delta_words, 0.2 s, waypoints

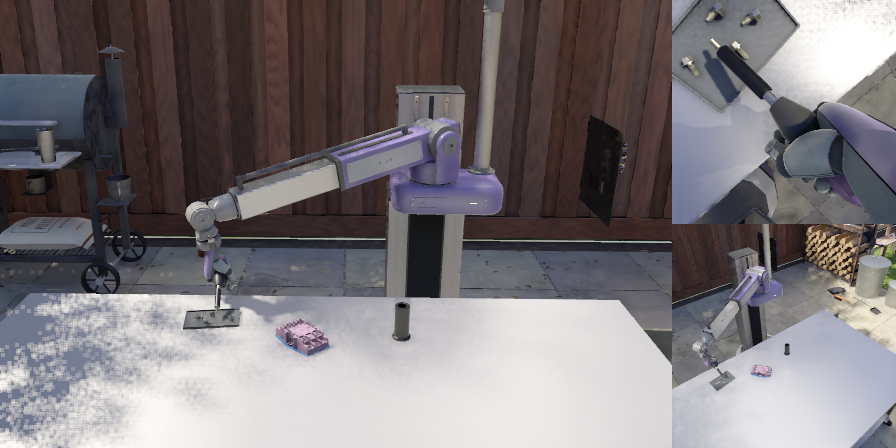R -287 834 1751, 77 61 18, -62 78 -2, 0, tips 36 65 102, 19 32 77, 6 29 74, -8 25 71, -20 28 71. Base. Camera 877, 0 35 94, 100 0 0

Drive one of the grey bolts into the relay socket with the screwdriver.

R up 2 tipaway 0t497508495i500498475m501500494r499502481l502500475 B500500500
